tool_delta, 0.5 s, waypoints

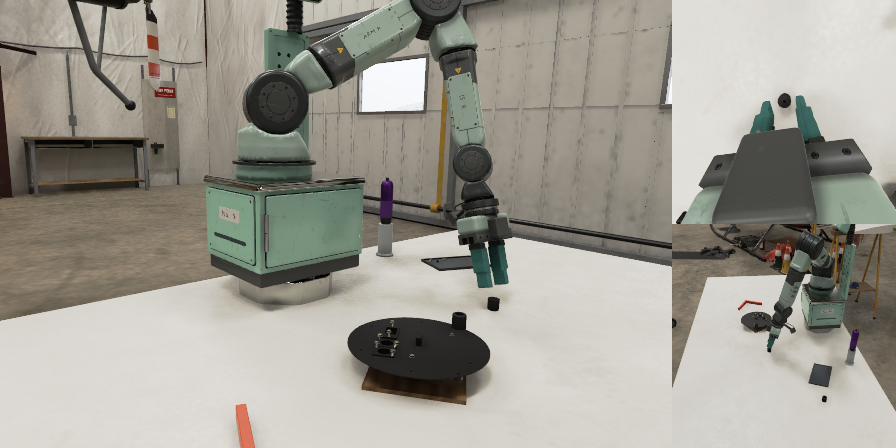R 303 273 890, 16 95 -26, -86 0 -51, 34. Camera 1091, 0 19 98, 100 -2 0

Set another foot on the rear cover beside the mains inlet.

R486500511506521484500
